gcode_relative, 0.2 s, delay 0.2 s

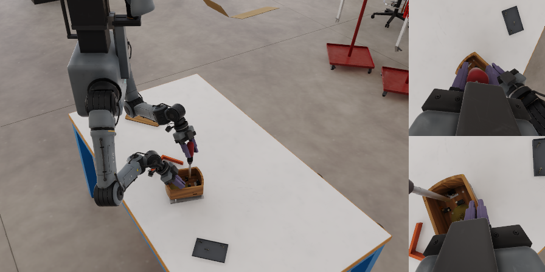R 337 -180 884, 62 -5 -78, -11 -99 -2, 8. L 387 -117 1035, 33 -34 -88, -74 -68 -2, 39. Base. Camera 326 -1477 2277, 7 76 -64, 100 -7 3

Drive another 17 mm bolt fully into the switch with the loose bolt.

T1 G91 G1 X8.5 Y-15.5 Z-1.1 A6.4 B0.9 C-9.1 S8.8
T2 G91 G1 X-0.1 Y-0.1 Z2.4 A0.0 B0.0 C0.0 S0.3
